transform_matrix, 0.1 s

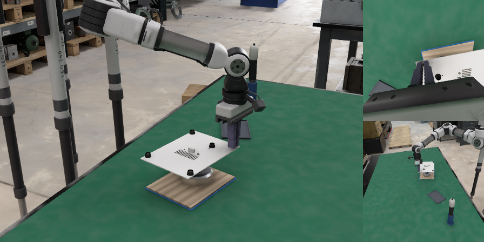R 750 -183 114, 0 0 -100, -19 -98 0, 6. Base. Camera 1153 -1236 670, -43 81 -40, 88 47 -1
matrix: 0.982 -0.191 0.002 0.750 -0.191 -0.982 -0.001 -0.183 0.002 0.000 -1.000 0.114; gripper: 0.006
base: 0.000 0.000 0.000

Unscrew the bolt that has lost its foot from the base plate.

matrix: 0.948 0.317 0.002 0.751 0.317 -0.948 0.001 -0.182 0.002 0.000 -1.000 0.113; gripper: 0.000
